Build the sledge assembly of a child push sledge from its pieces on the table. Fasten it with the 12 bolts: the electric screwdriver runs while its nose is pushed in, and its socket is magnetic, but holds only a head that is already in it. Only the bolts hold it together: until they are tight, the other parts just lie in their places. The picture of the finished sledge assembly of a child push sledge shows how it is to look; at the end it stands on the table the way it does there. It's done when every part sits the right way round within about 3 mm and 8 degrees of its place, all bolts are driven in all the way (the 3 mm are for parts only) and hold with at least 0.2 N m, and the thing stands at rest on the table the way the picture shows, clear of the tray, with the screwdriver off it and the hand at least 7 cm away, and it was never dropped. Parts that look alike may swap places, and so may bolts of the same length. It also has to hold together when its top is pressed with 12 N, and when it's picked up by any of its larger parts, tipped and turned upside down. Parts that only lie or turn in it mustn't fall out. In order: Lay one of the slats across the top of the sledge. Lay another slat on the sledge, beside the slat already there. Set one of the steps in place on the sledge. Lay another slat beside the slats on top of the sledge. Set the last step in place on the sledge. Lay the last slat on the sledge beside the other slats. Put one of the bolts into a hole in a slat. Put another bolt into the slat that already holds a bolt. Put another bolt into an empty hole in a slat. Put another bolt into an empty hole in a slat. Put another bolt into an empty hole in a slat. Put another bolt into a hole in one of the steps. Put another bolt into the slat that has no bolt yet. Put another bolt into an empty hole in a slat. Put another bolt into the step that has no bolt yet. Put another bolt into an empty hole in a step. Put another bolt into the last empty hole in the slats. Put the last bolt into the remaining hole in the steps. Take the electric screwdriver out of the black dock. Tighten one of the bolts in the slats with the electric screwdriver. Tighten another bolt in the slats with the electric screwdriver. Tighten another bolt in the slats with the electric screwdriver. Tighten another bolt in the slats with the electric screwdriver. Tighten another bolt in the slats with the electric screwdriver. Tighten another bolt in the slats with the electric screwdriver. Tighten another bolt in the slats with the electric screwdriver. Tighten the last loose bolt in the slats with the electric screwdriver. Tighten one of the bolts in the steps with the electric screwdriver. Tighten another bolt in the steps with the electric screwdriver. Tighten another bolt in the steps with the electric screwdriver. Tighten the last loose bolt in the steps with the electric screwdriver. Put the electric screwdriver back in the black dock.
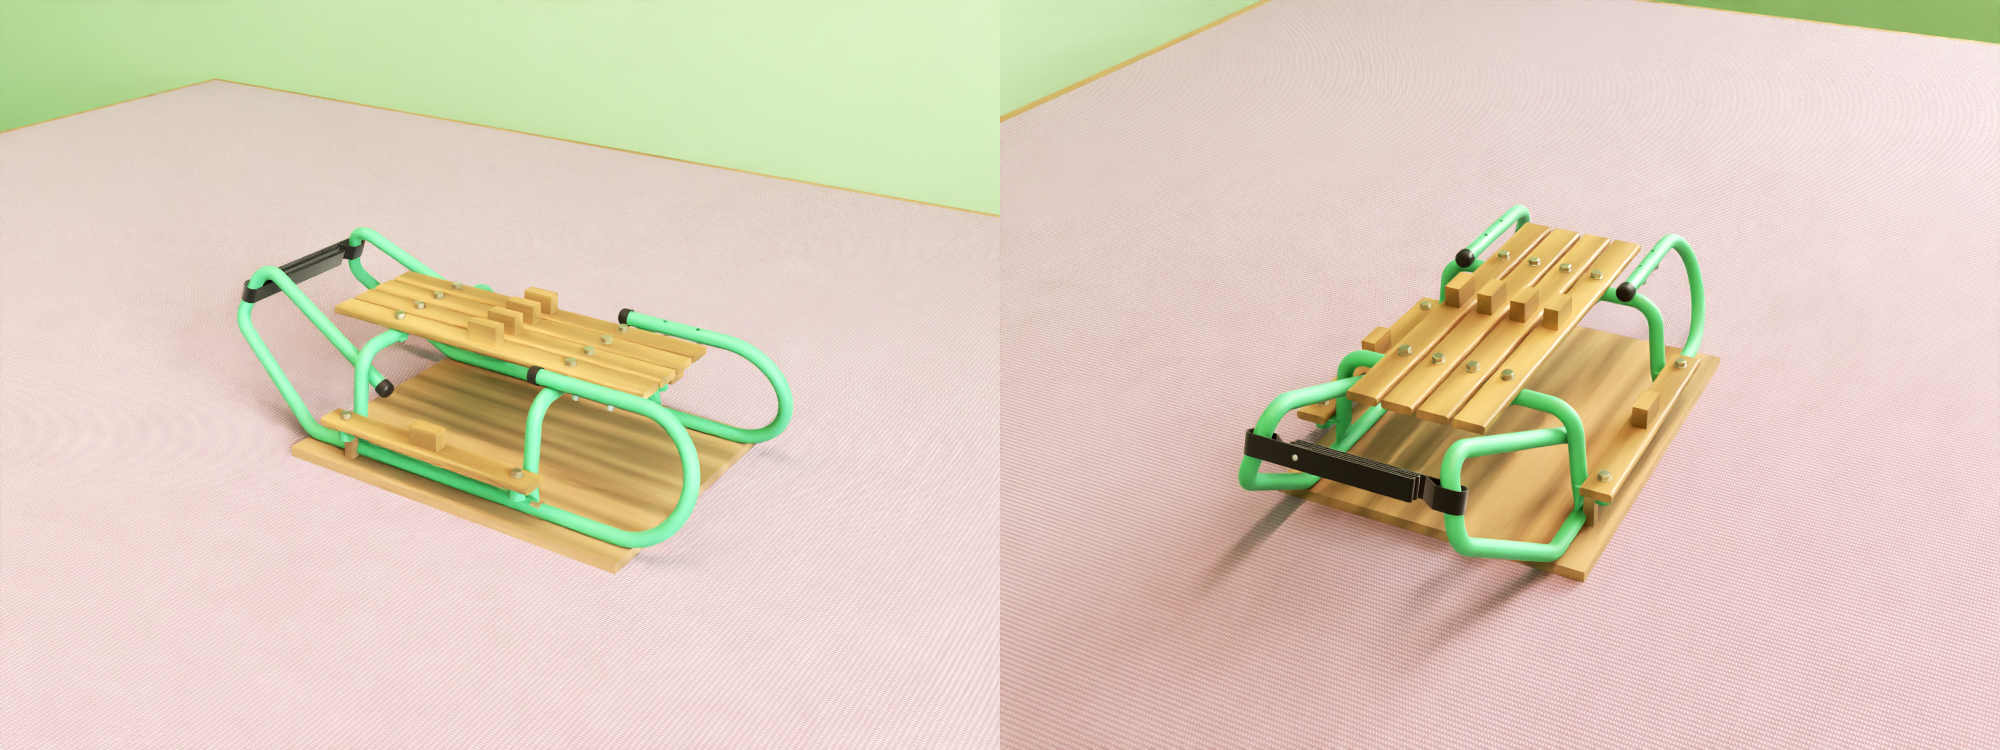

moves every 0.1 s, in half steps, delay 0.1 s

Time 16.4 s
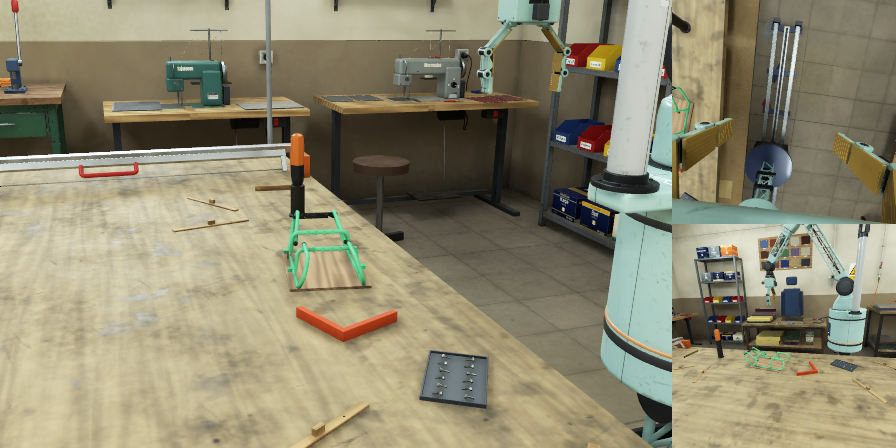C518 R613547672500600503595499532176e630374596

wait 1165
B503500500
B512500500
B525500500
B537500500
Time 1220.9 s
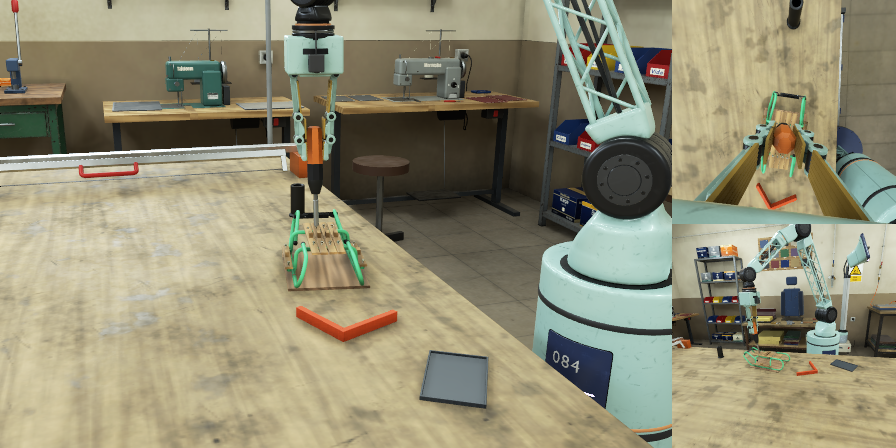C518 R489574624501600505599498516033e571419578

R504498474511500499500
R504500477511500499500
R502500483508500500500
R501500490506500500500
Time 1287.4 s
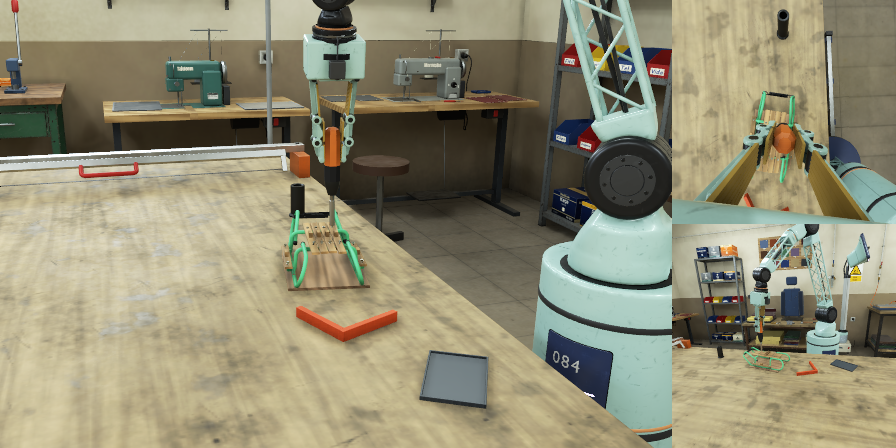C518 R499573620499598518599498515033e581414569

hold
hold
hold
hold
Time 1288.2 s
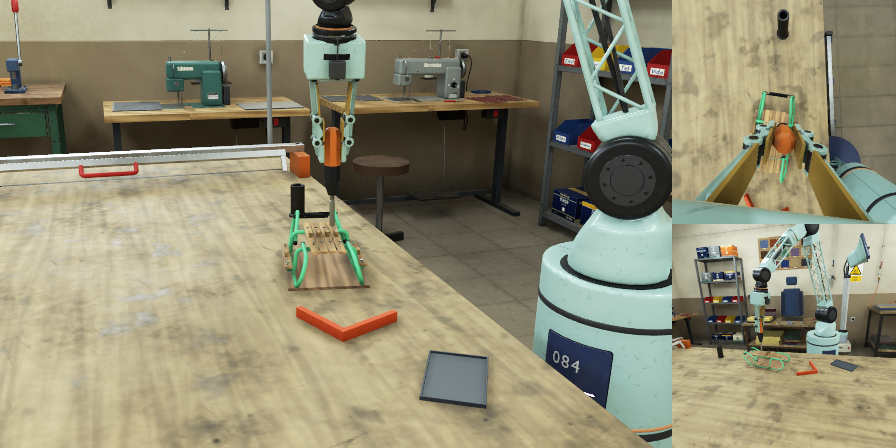C518 R499573620499598518599498515033e581414569

hold
hold
hold
hold
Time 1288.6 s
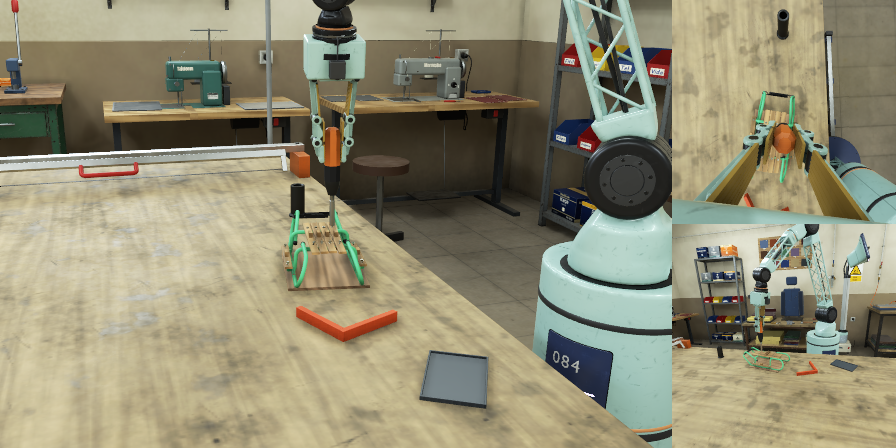C518 R499573620499598518599498515033e581414569

hold
hold
hold
hold
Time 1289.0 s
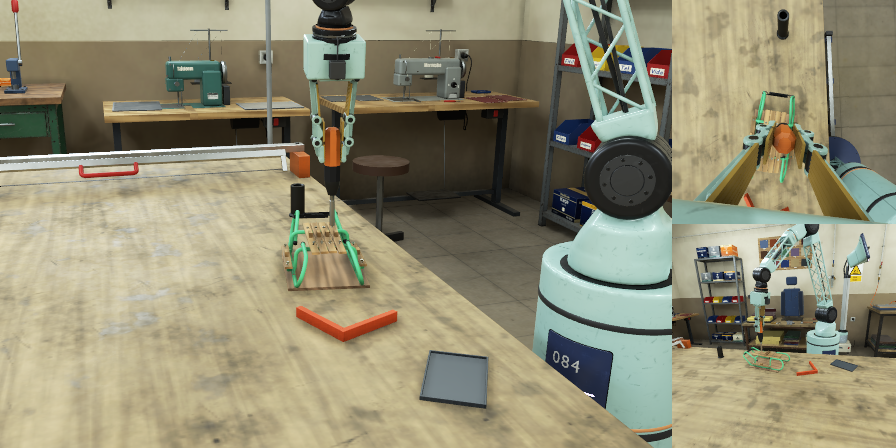C518 R499573620499598518599498515033e581414569

hold
hold
hold
hold
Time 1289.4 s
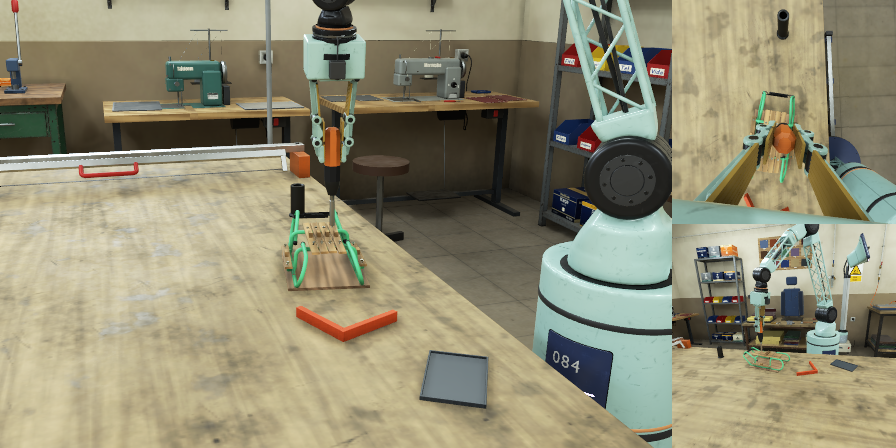C518 R499573620499598518599498515033e581414569

hold
hold
hold
hold
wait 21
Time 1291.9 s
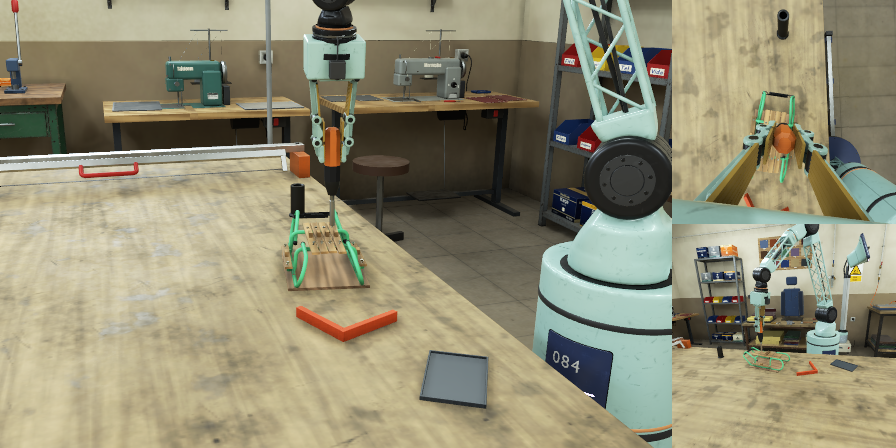C518 R499573620499598518599498515033e581414569

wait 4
R500502500
R500504500
R500506500
R500506500
R501506501
R501506501
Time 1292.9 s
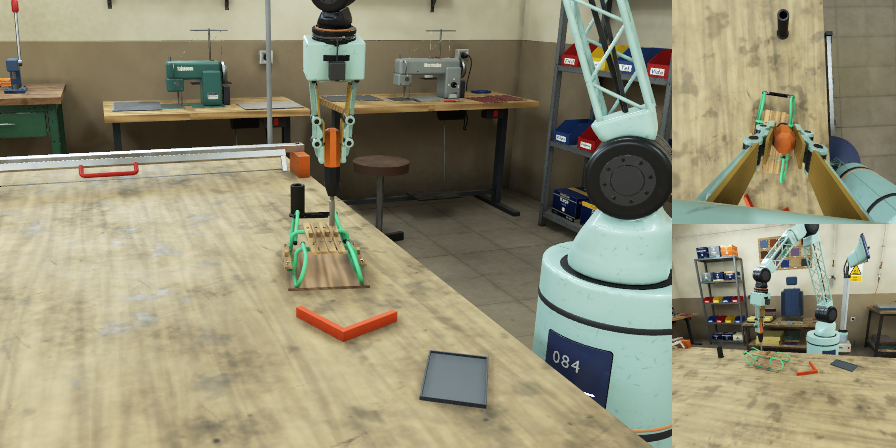C518 R499574620499598519599498515033e580414569

R501506501
R500506500
hold
hold
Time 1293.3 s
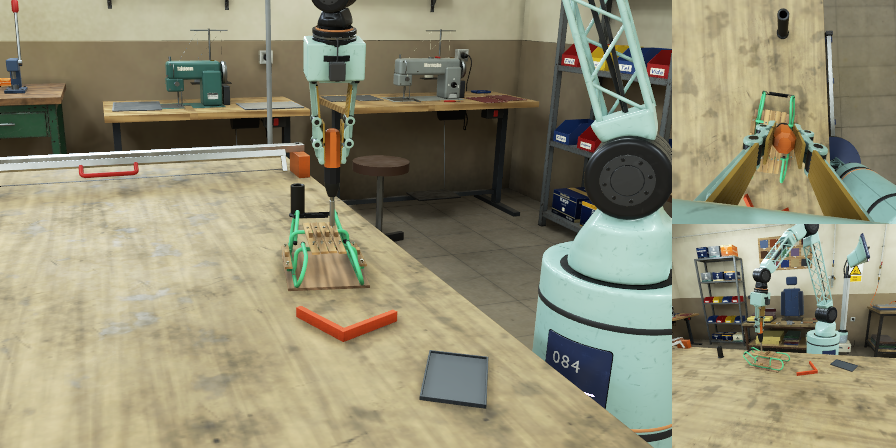C518 R499574620499598518599498515033e580414569

hold
hold
hold
hold
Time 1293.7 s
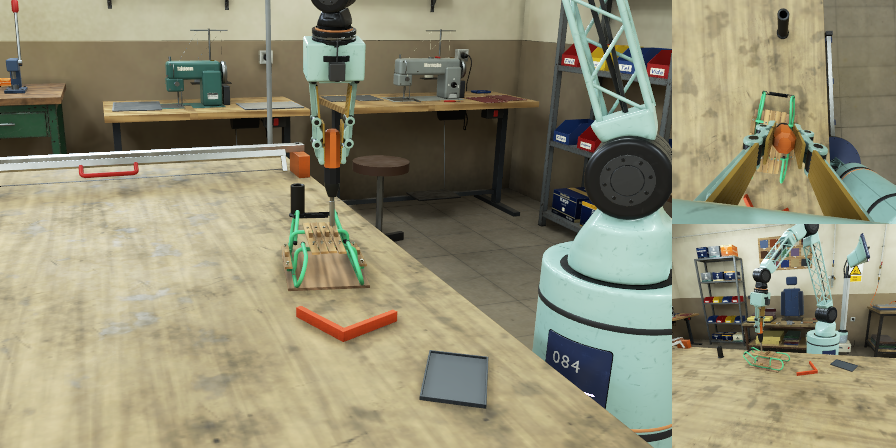C518 R499574620499598518599498515033e580414569

R501506501
hold
hold
hold
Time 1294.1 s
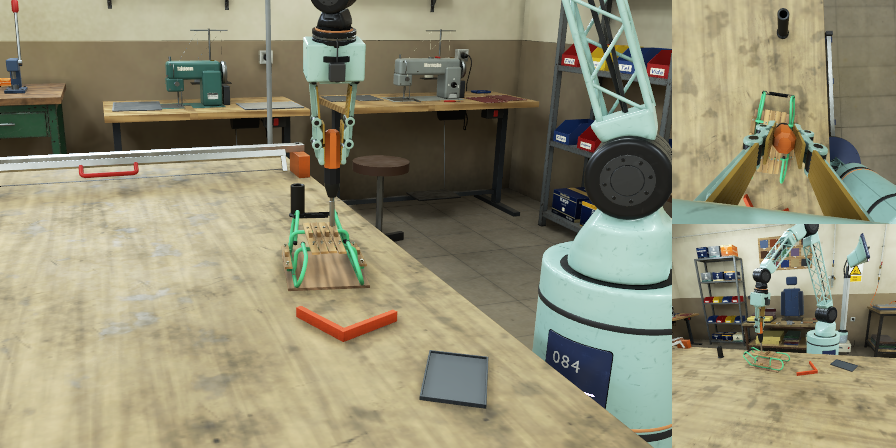C518 R499574620499598518599498515033e580414569

hold
hold
hold
R500506500
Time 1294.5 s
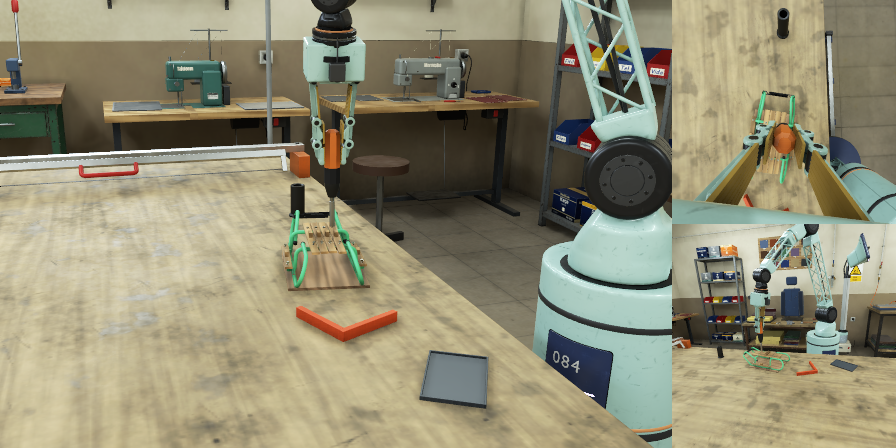C518 R499574620499598518599498515033e580414569

hold
hold
hold
hold
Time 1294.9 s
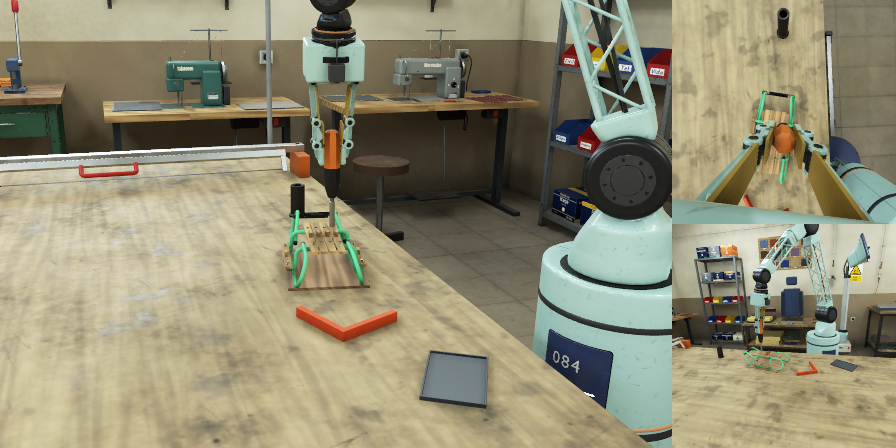C518 R499575620500598518599498515033e579415569

hold
hold
hold
hold
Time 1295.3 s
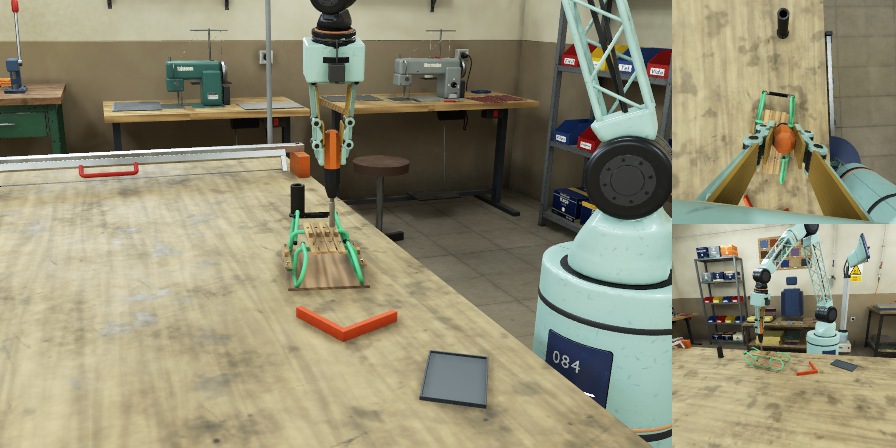C518 R499575620500598518599498515033e579415569

hold
R501506501
hold
hold
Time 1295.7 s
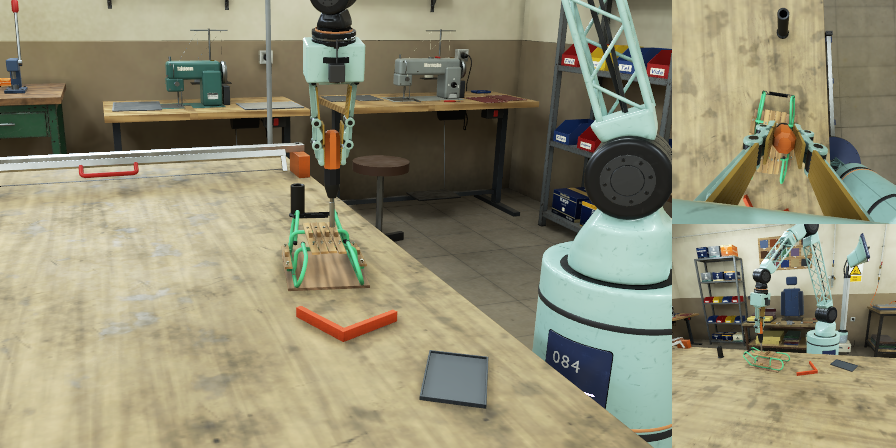C518 R499575620499598518599498515033e579415569

hold
hold
hold
hold
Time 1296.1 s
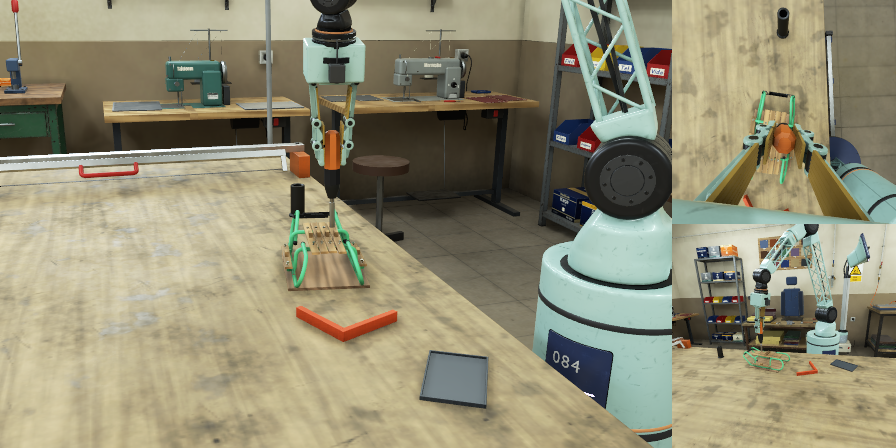C518 R499575620499598518599498515033e579415569

hold
hold
hold
hold
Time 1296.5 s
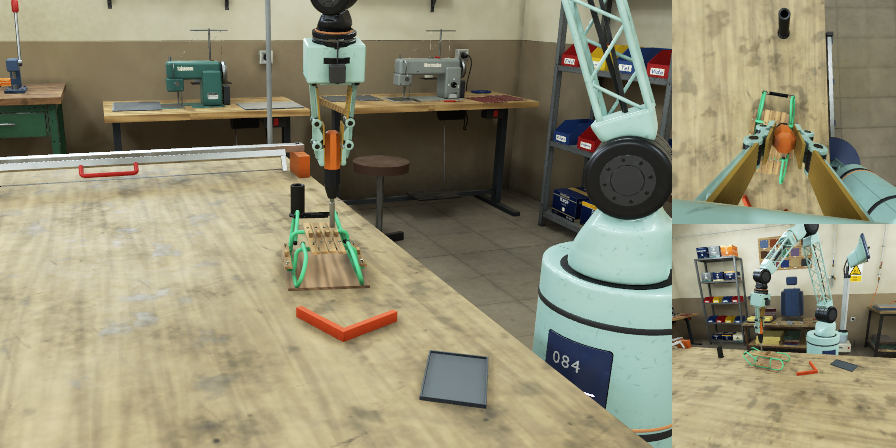C518 R499575620499598519599498515033e579415569

hold
hold
hold
hold
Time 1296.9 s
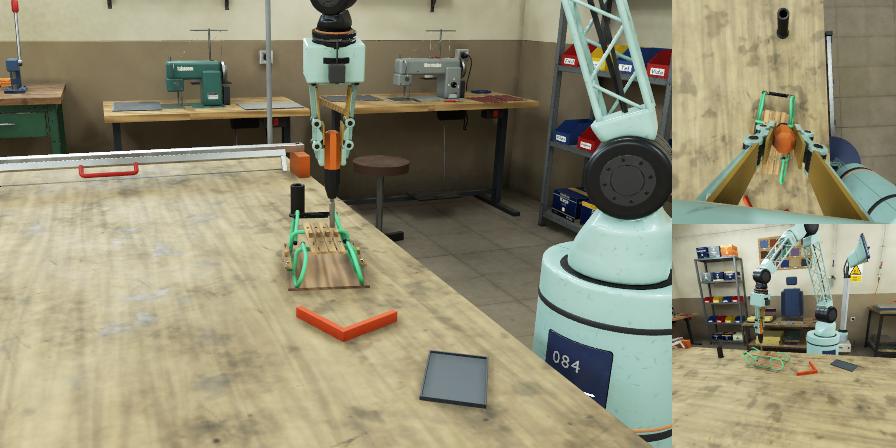C518 R499575620499598519599498515033e579415569

hold
hold
hold
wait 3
R500502500
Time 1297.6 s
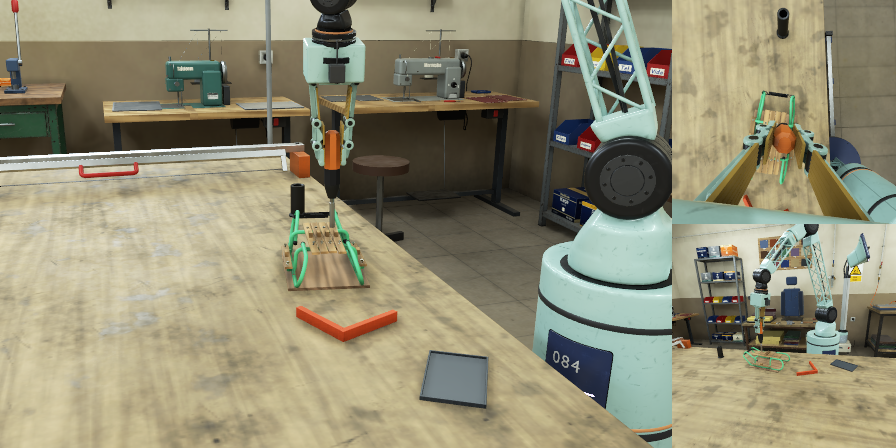C518 R499575620499598519599498515033e579415569

R500500500
R500498500
R501496501
hold
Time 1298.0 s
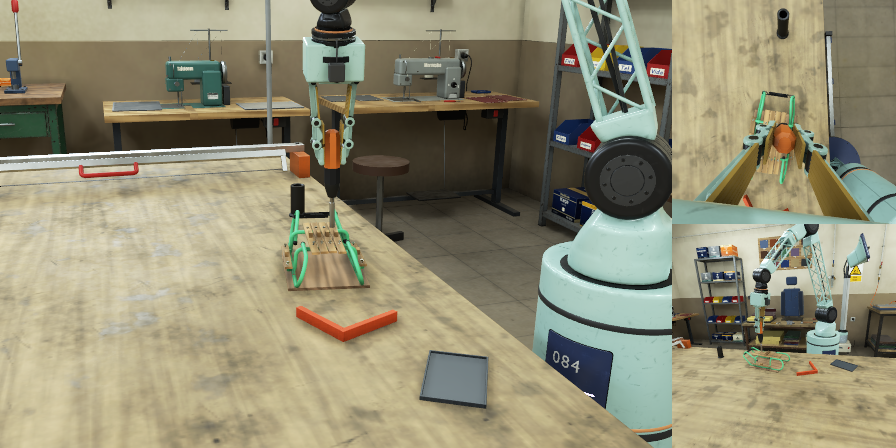C518 R499574620500598519599498515033e580414569

hold
hold
hold
hold
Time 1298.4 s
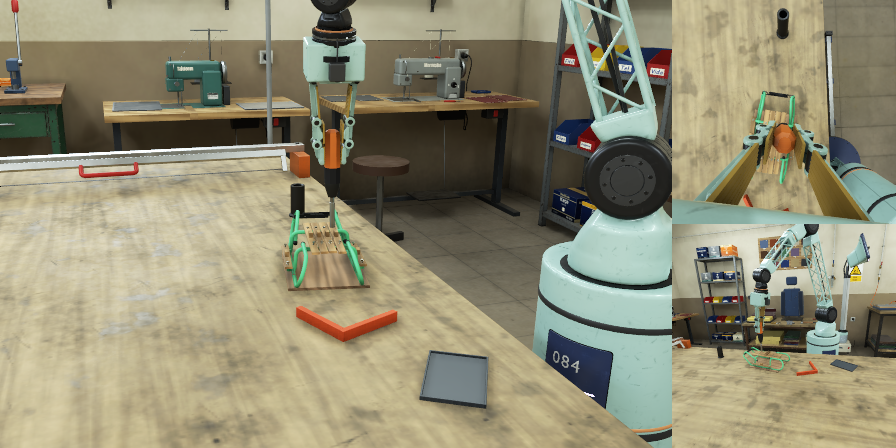C518 R499574620499598518599498515033e580414569

hold
hold
hold
hold
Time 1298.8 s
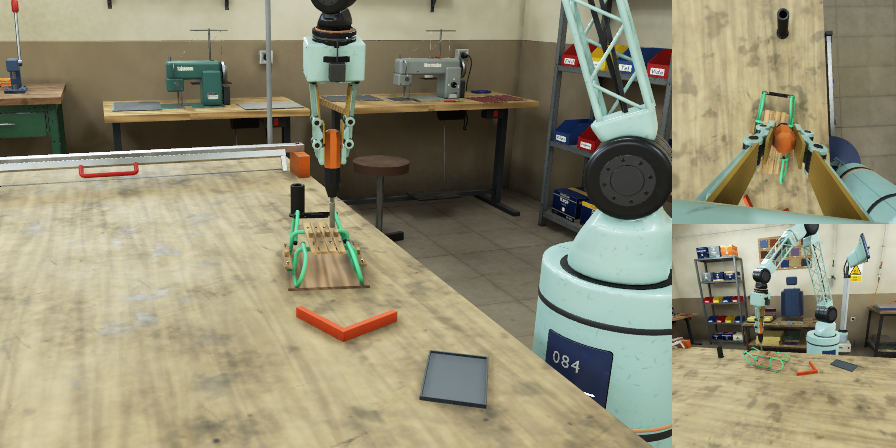C518 R499574620499598518599498515033e580414569

hold
hold
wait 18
R499500507497500500500
R497502516494500500500
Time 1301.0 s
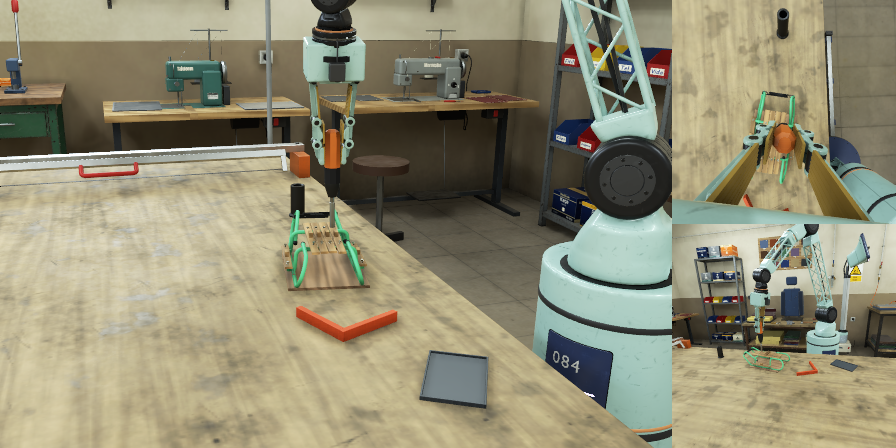C518 R499574620499598518599498515033e580415570

R495502520491500498500
R496504523490500499500
R497504524492500500500
R499504526492500500500
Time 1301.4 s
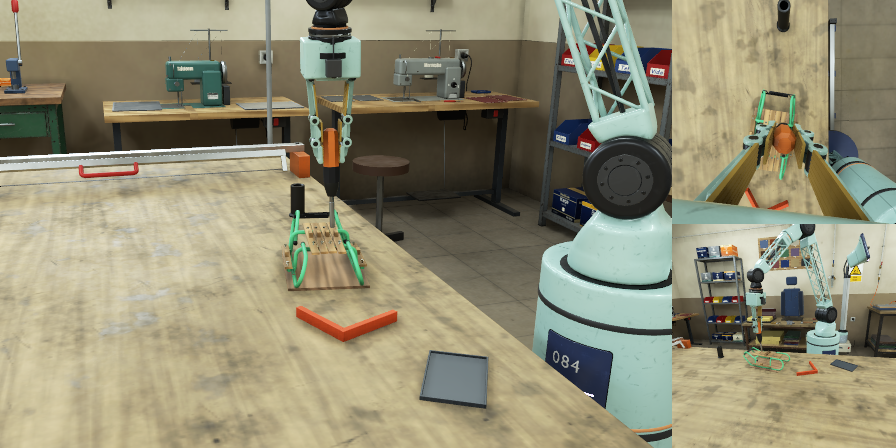C518 R498575625502600507599497516033e576417577

R497504524492500500500
R496506526492502500500
R497506524492502500500
R496506526490500499500
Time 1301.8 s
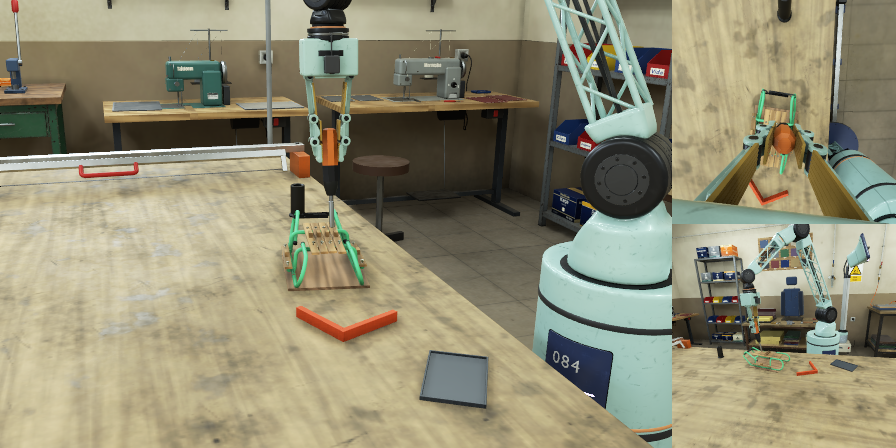C518 R497576630503600495599498516033e572421585

R497506524492500500500
R497508524492500500500
R498508523492500500500
R497510521490502499500
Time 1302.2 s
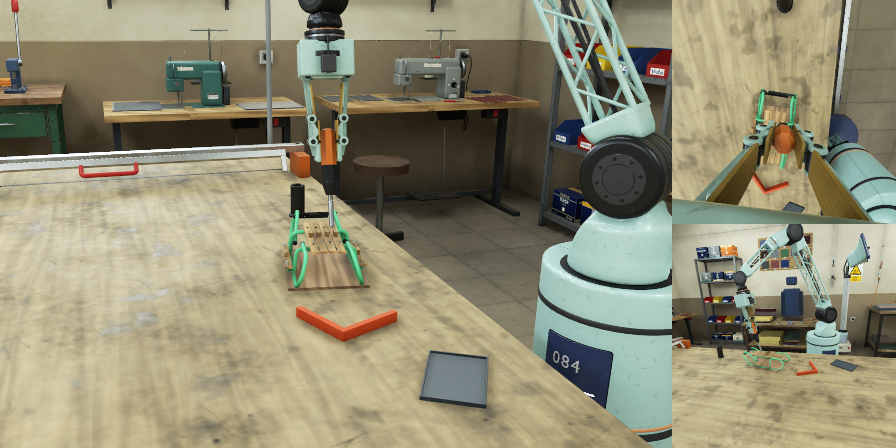C518 R497577635504599484599498516033e567426595

R498510520490502499500
R498508517492500500500
R499506513494500500500
R499504507496500502500
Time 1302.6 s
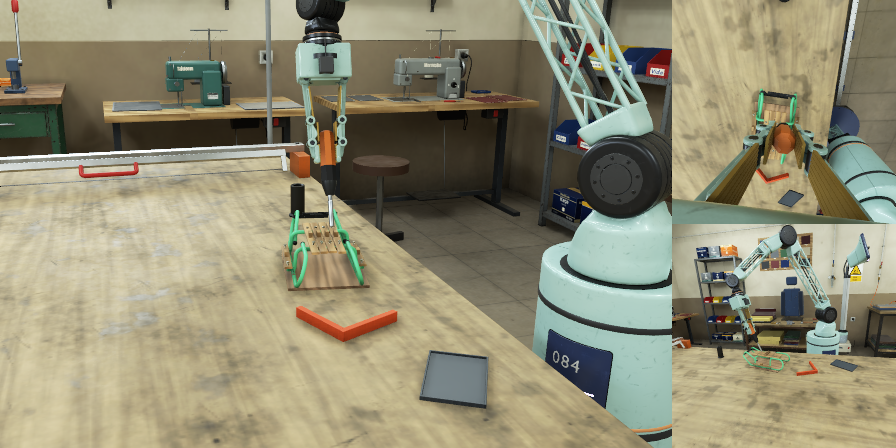C518 R496579639506596473599499516033e563430603

R500500503
R501496499
R500492497
R499488499
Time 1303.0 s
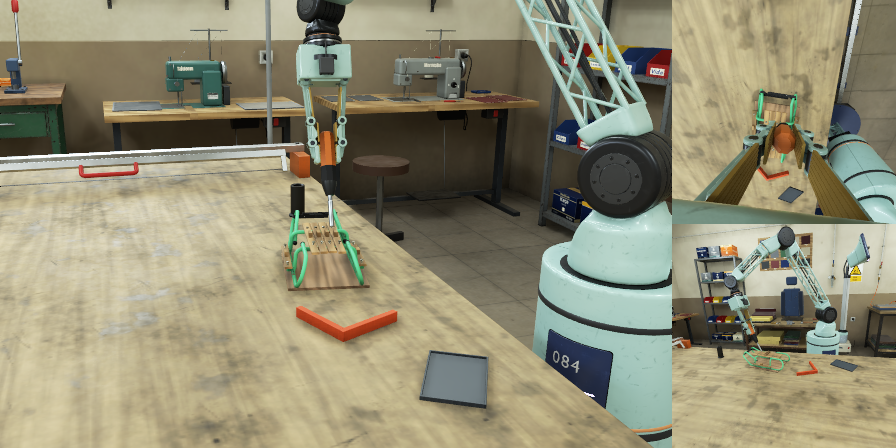C518 R496579639505596473599499516033e564430602

R500476494
R502468483500500500500
R505476461503500500500
R505490440506500500500
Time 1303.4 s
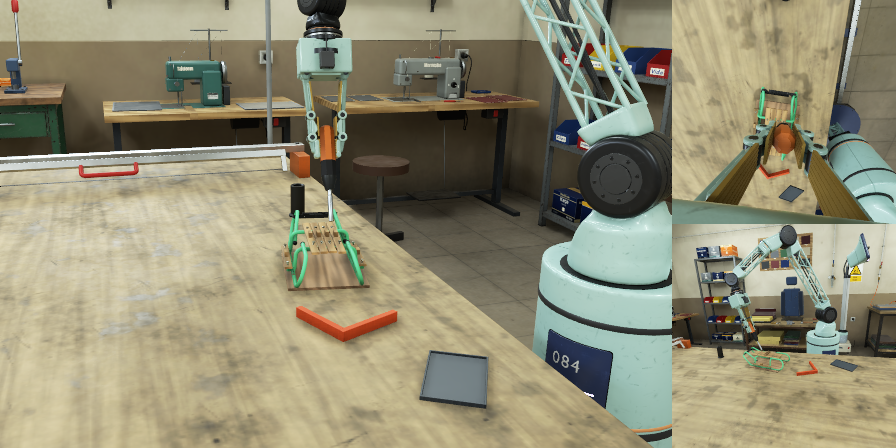C518 R496574637505596473599500516033e567427598

R506496430506500500500
R508494432504500501500
R508494437503500500500
R507494442501500499500
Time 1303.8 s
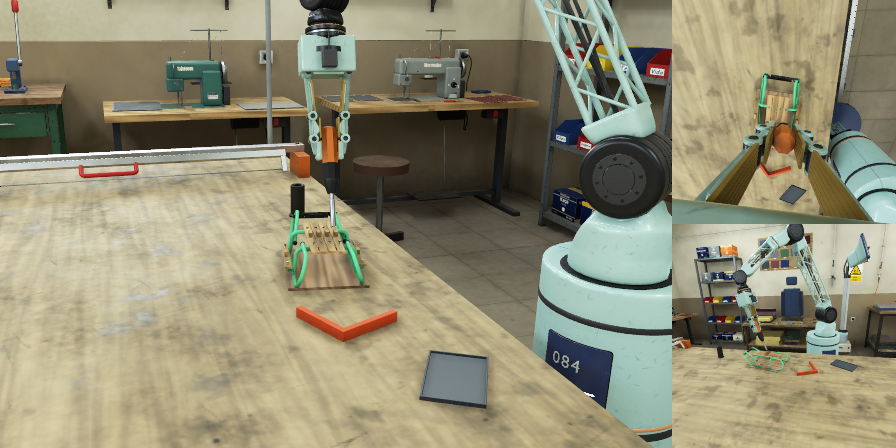C518 R498574622504598479599499516033e571421586

R506496452500500500500
R504496463500500500500
R503498476
R501498484
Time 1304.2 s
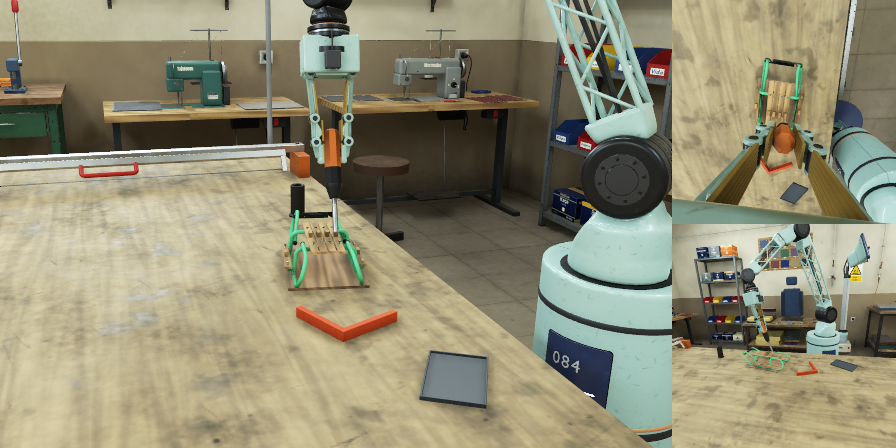C518 R499573612504598482599499515033e574419581

hold
hold
hold
hold
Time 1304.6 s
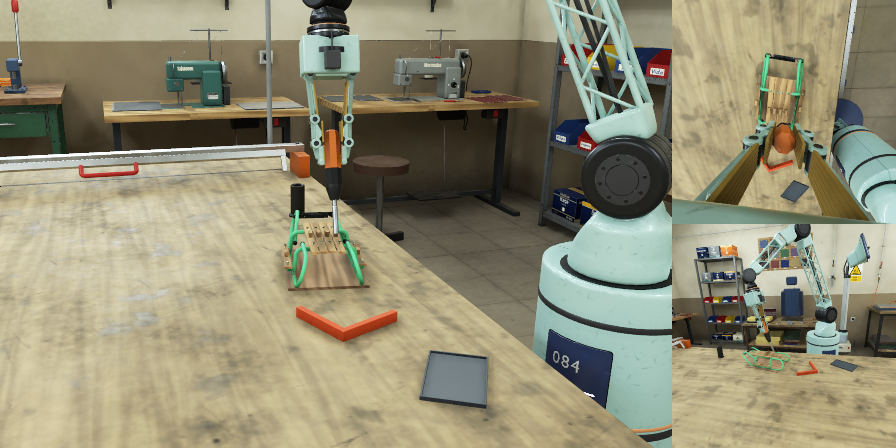C518 R499573611504598481599499516033e574419581

hold
hold
hold
hold
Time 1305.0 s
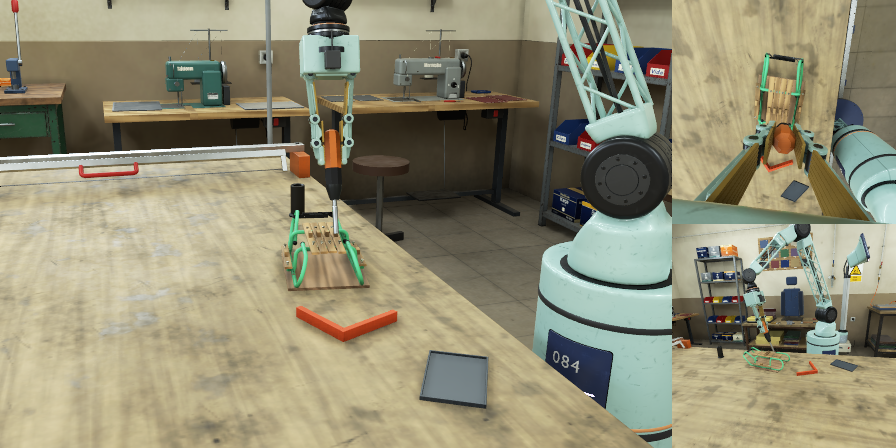C518 R499573611504598481599499516033e574419581

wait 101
R503498497
R507502490
R509506487
R508506488
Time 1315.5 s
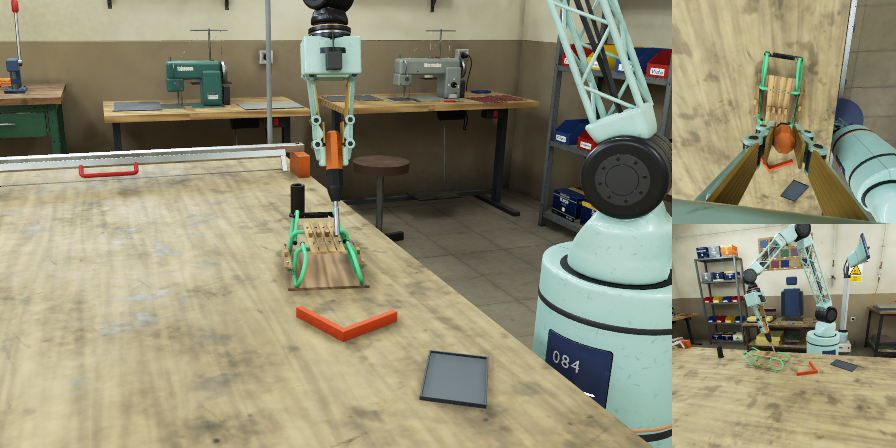C518 R500575609504598481599499516033e574419580

R504504493
R501502499500500500500
R500502500
R500500497
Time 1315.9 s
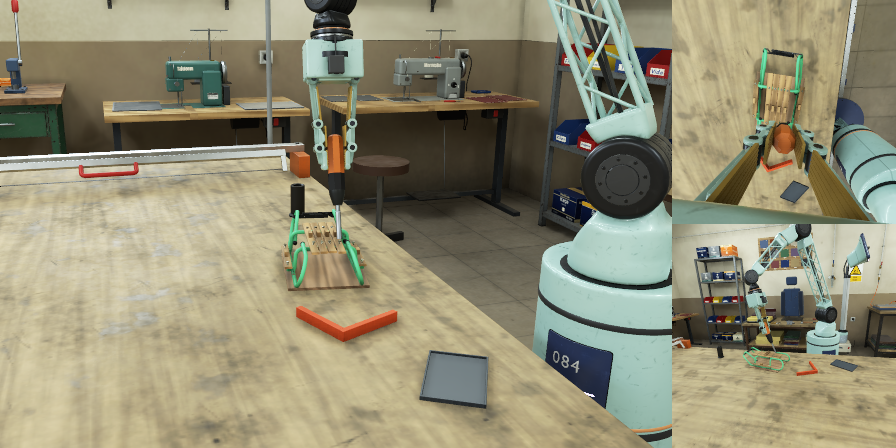C518 R501576609504598481599499515033e574418580

R500500497
R500498497
R498498496
R500498494
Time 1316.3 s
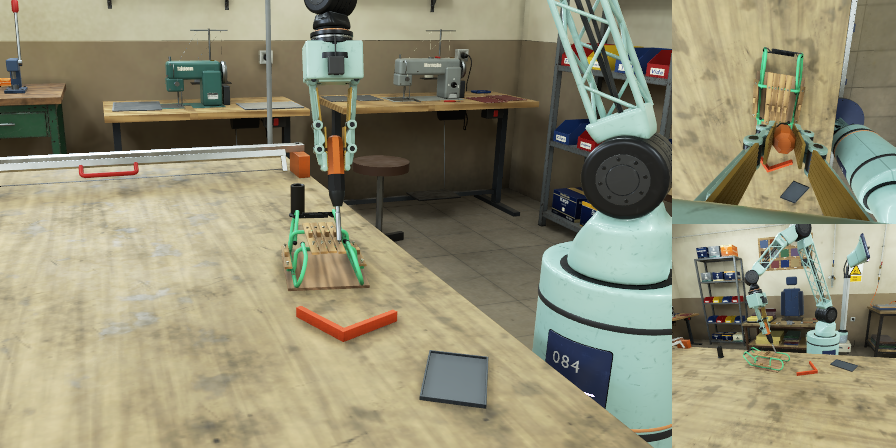C518 R501576608504598481599499515033e574418579

R500498494501500501500
R501496490504500501500
R503494484509500502500
R503492479511500502500
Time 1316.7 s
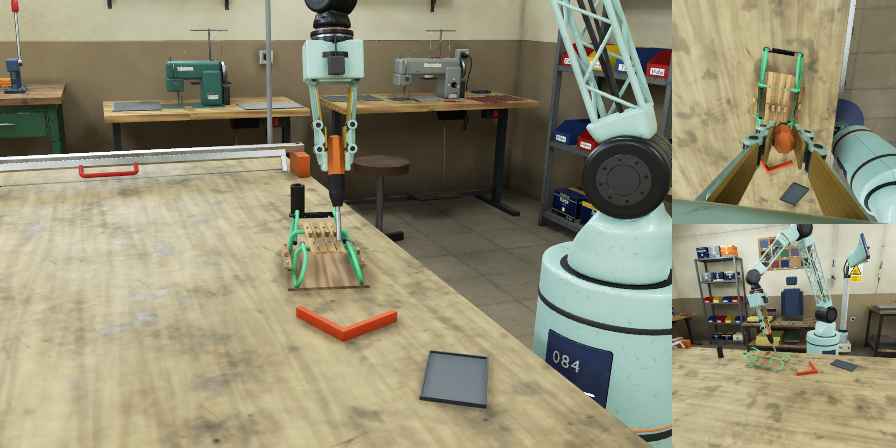C518 R501575606504599486599499516033e576417576

R504492477514500502500
R504492474514500502500
R504494474514500502500
R504494474514500502500
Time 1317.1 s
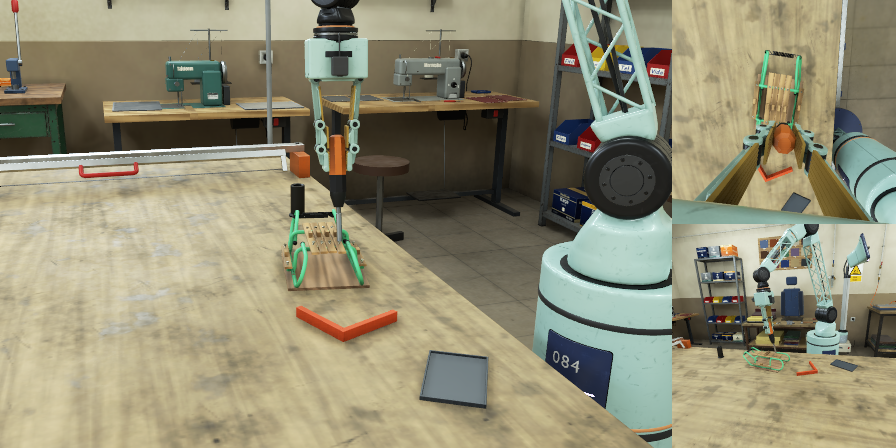C518 R502574601502600497599499515033e580414569

R503494476513500501500
R503494476513500501500
R503498476513500501500
R503496476513498501500
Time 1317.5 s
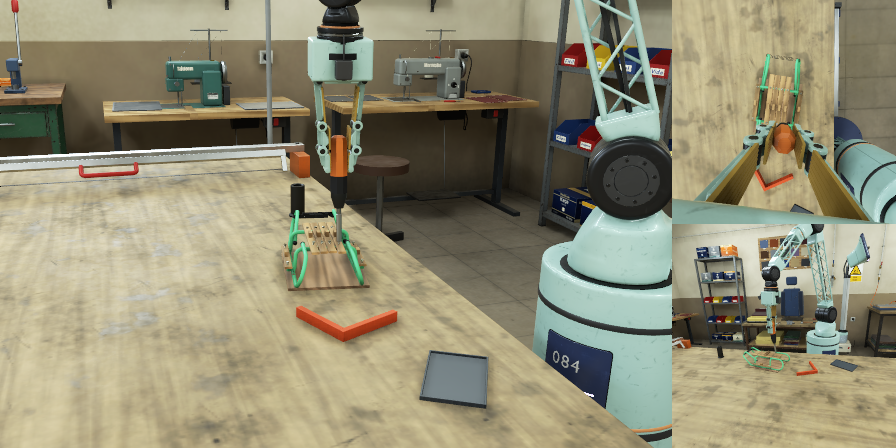C518 R503573595500599511599499515033e586411560

R502498480511498499500
R502498486508500500500
R500498492506500500500
R500498500
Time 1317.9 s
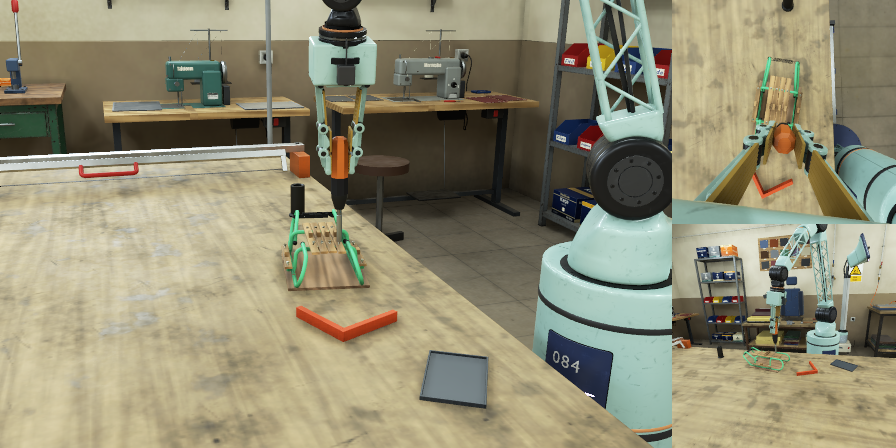C518 R503573592499598519599498516033e588411556

hold
hold
hold
R500500500
